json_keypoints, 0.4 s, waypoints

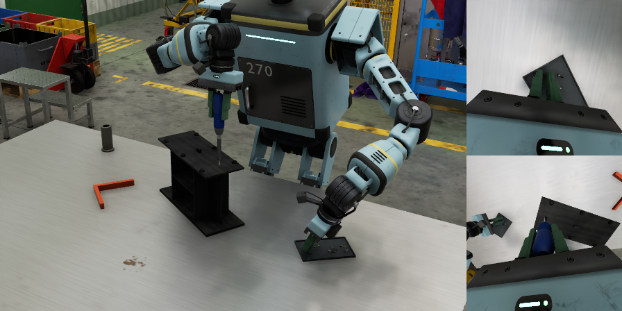R 501 35 352, 13 1 -99, 2 -100 0, 29. L 500 317 26, -2 -43 -90, -100 3 1, 10. Base. Camera 1841 858 966, -78 -45 -42, -50 86 1
{"right": {"points": [485.4, 34.6, 471.2, 500.7, 60.0, 352.3, 501.8, 10.7, 352.2]}, "left": {"points": [502.0, 368.5, 134.5, 484.9, 317.8, 26.0, 514.5, 316.8, 25.9]}, "base": [0.0, 0.0, 0.000]}

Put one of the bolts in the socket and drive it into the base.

{"right": {"points": [484.9, 35.2, 472.2, 500.7, 45.9, 353.3, 501.1, 25.5, 353.2]}, "left": {"points": [502.0, 368.4, 135.2, 485.0, 317.8, 26.7, 514.8, 316.8, 26.6]}, "base": [-0.1, -0.1, 0.000]}
